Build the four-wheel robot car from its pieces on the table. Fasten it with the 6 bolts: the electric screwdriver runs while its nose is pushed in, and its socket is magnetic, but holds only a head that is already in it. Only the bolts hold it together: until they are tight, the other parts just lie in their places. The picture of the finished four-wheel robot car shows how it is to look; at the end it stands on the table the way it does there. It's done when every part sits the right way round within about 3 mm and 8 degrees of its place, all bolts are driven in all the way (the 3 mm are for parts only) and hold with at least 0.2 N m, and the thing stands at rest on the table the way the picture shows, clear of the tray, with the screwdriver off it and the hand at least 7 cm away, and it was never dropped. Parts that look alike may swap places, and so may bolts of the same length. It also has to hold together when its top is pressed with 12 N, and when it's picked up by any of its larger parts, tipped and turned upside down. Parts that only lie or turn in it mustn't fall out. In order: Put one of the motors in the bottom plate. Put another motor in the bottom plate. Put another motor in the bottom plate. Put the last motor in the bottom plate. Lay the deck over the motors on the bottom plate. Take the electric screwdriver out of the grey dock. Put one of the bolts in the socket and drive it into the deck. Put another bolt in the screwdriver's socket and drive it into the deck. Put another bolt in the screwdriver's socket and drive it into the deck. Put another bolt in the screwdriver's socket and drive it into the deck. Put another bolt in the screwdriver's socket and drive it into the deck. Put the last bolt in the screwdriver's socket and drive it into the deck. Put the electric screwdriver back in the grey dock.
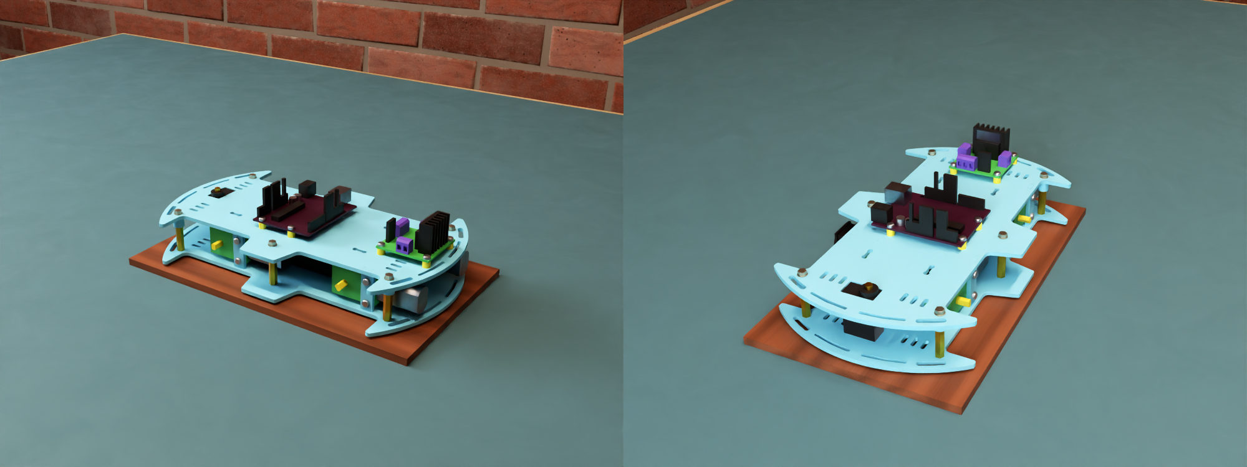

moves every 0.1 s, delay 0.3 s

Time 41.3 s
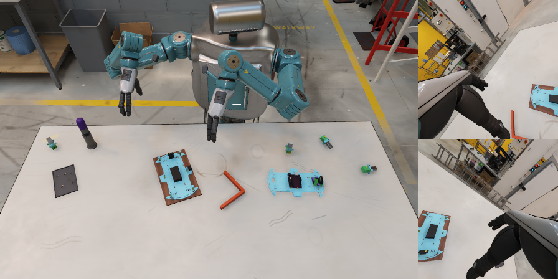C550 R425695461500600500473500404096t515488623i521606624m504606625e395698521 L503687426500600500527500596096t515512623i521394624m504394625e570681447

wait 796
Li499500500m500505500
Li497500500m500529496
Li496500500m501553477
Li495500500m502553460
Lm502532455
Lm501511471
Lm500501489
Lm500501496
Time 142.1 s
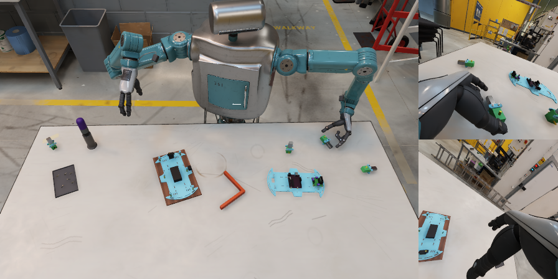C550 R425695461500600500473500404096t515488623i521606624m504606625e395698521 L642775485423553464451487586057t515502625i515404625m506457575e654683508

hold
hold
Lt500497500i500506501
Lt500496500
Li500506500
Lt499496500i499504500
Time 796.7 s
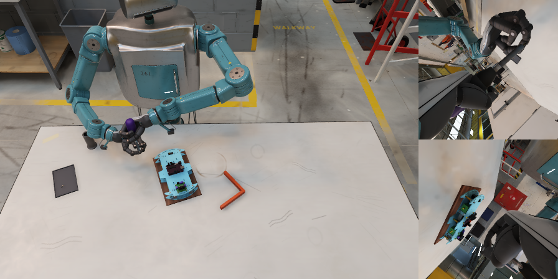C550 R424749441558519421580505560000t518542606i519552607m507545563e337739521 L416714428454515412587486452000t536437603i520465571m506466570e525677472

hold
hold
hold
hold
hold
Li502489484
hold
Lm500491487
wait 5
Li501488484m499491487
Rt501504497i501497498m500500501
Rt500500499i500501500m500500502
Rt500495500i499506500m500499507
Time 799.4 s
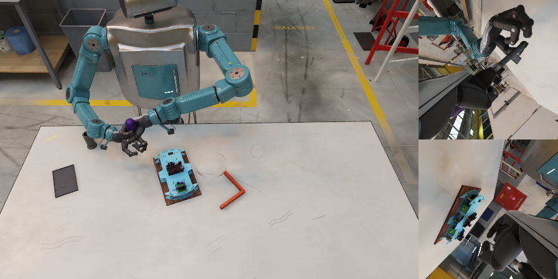C550 R424749441558519421580505560003t518534606i518560608m506543573e337739522 L416714428454515412587486452000t536437603i520465571m506466570e525677472

R488500504511501502500 L514505499
R488501497517502503500 L524509498
R488502495519503503500 L533513498
R487502496519503503500 L539514498
R487501496519502503500 L542515498
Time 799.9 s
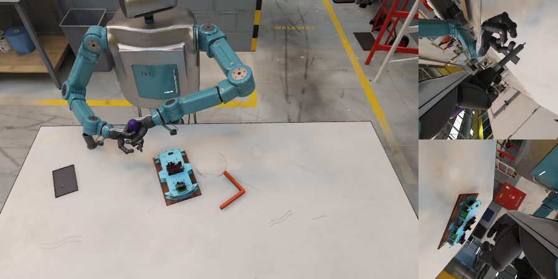C550 R419750445557529423581501559004t518533606i518561608m506544574e333736524 L420716428454515412587486452000t536437603i520465571m506466570e528678473

R487501496520502504500 L543515498
R487501495520502504500 L544516499
R487500495519502503500 L545516499
R487501494519502503500 L544516498
R487502494519503503500 L541516497
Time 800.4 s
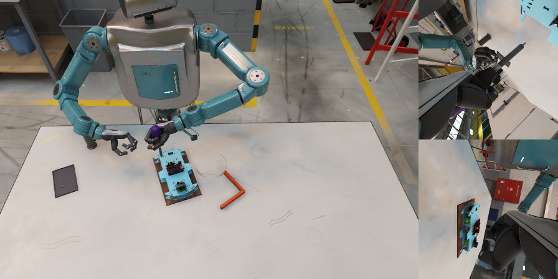C550 R412752443550558436584486553004t518533606i518561608m506544574e328730517 L441724428454516412587486452000t536437603i520465571m506466570e544689485

R487501494519503503500 L535517497i502488484
R487501494519503504500 L525518498
R487502494519504505500 L513519499500499500500
R487502494518505505500 L504516499
R487502494517507506500 L500508500
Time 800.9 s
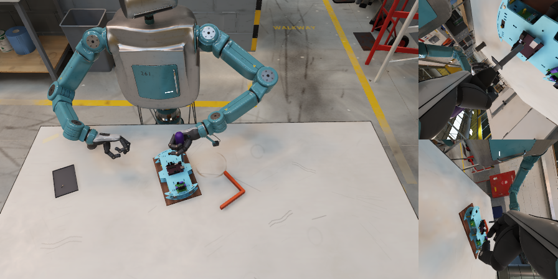C550 R406753440544578455587475543004t518533606i518561608m506544574e327726508 L461732427454516413587486452000t536437603i520465571m506466570e555701503

R488503495517508507500
R488503495516509507500
R488503495515510508500 Lm499491487
R488503495514511509500
R488503495513511509500
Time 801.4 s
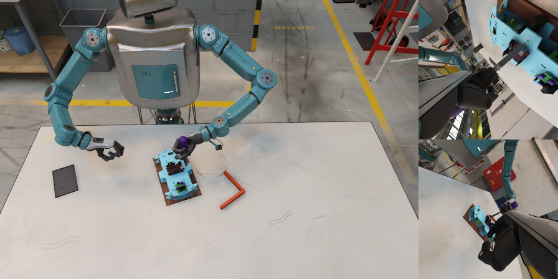C550 R398755438530594482594474523004t518533606i518561608m506544574e328721500 L464738427455515412587486453000t536437603i520465571m506466570e555707507

R488503496513511509500
R489503496513511509500
R489503495513511510500
R489503494512511510500 Lm500491487
R489504494512512510500
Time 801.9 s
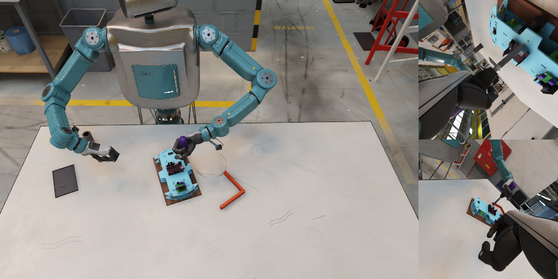C550 R391757436513599502599487498004t518533606i518561608m506544574e329717495 L464738427455515412587486453000t536437603i520465571m505466570e555707507

R489505495513512509500
R489504495513512509500
R488504494512512510500 Lm501491487
R488504494510513510500
R488504495509513510500
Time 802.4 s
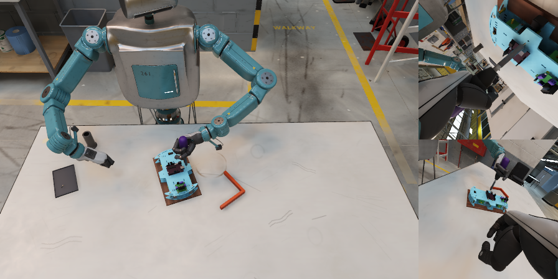C550 R385759434499598522598506479004t518533606i518561608m506544574e332714490 L464738427455515412587486453000t536437603i520465571m505466570e555706507

R488504496508514509500
R488504496507515509500
R488504497506516510500
R488503497504516510500
R488504496503517510500e496494500
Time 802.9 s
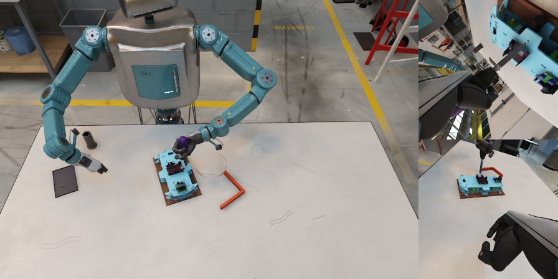C550 R378761432490590543585530457004t518533606i518561608m506544574e335711485 L464738427455515412587486453000t536437603i520465571m506466570e555706507

R488503496502517510500
R488503496502517510500
R489503497502516510500
R489503497502516510500 Lm500491487
R488503497502517510500
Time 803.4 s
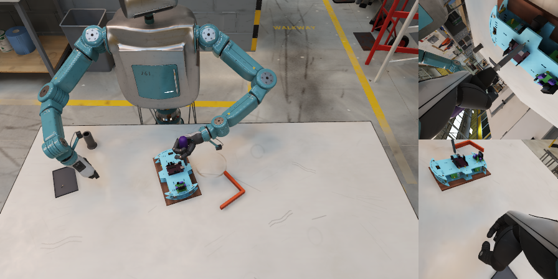C550 R371763430488585552562547437004t518533606i518561608m506544574e334709485 L464738427455515412587486453000t536437603i520465571m506466570e555706507

R488504497502517510500 Li501488484
R488504497502517510500
R489504497502516510500
R488503497502516510500
R488503497502517510500 Lm500491487
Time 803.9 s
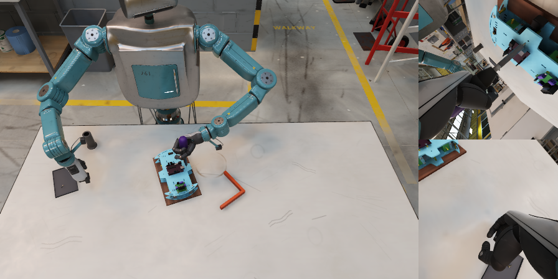C550 R365764429491580559530558425004t518533606i518561608m506544574e333708484 L464738427455515412587486453000t536437603i519465571m506466570e555706507

R488503497501517509500 Li502488484
R488504497499517509500
R488503497498517509500
R488503497497517509500
R488502498496517509500
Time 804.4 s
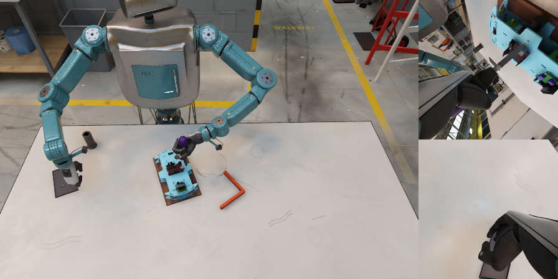C550 R359766427496578563495563422004t518533606i518561608m506544574e335707483 L464738427455515412587486453000t536437603i519465571m505466570e555706507

R489502498495516509500
R489502498493516508500 Li503488485
R489503499492516508500
R489503499492516508500
R490502499492516508500e495500504
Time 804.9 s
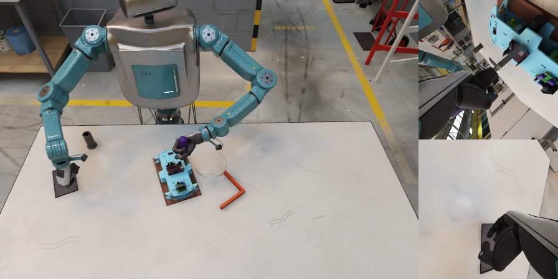C550 R354767425502581558465555424004t518533606i518561608m506544574e334707483 L464738427455515412587486453000t536437603i519465571m505466570e555706507

R490502499492516508500
R490502499492516508500
R490502499493516508500
R490501499492516508500 Li502489484
R490502499492516508500
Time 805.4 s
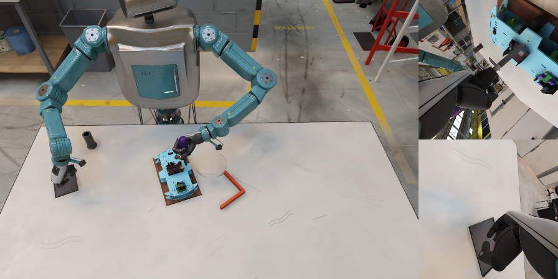C550 R348769424505590543434535434004t518533606i518561608m506544574e331708486 L464738427455515412587486453000t536437603i520465572m506466570e555706507

R490503500492516508500
R491503499492516508500
R491502499492516508500
R490502499492516508500
R490503499492516508500
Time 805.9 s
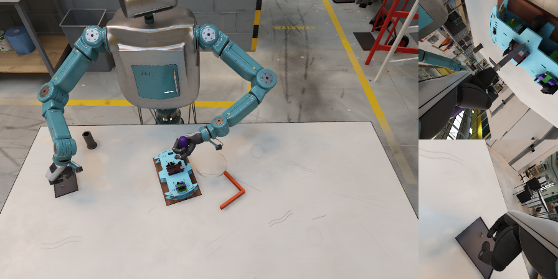C550 R343770423503596529415518451004t518533606i518561608m506544574e332710487 L464738427455515412587486453000t536437603i520465572m506466570e555706507

R491503498493516508500
R491503498493516508500
R492502498494513507500
R496502500496506504500
hold
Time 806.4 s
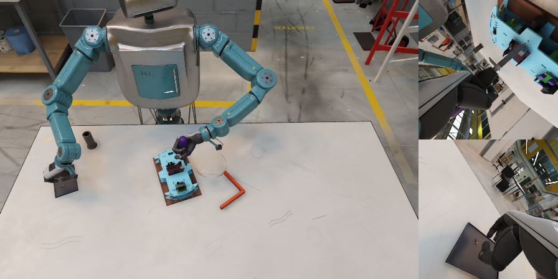C550 R337772421495599514402498480004t518533606i518561608m506544574e335713487 L464738427455515412587486453000t536437603i520465572m506466570e555706507

hold
hold
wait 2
Li501489484
hold
hold
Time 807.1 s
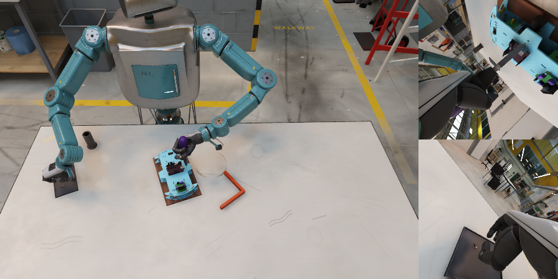C550 R335773421491599510401492489004t518533606i518561608m506544574e337714486 L464738427455515412587486453000t536437603i520465572m506466570e555706507

hold
hold
Li502489484
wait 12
Li503489484
hold
hold
hold
hold
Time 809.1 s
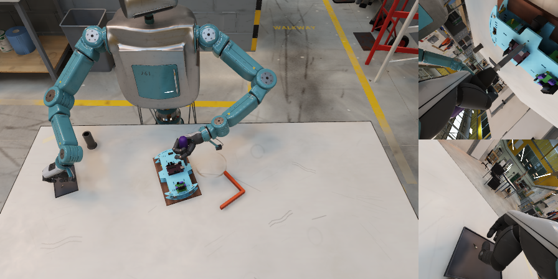C550 R335773421491599510401492488004t518533606i518561608m506544574e337714486 L464738427455515412587486453000t536437603i519465571m505466570e555706507

hold
hold
Li502489483
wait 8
Li501489484
hold
hold
hold
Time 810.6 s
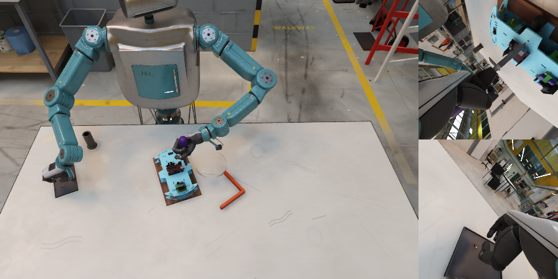C550 R335773421491599510401492488004t518533606i518561608m506544574e337714486 L464738427455515412587486453000t536437603i520465571m506466570e555706507

hold
Li502489484
hold
hold
hold
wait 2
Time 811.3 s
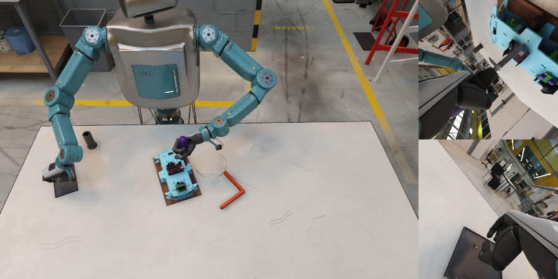C550 R335773421491599510401492488004t518533606i518561608m506544574e337714486 L464738427455515412587486453000t536437603i519465571m505466570e555706507

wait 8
Li503489484
hold
hold
hold
hold
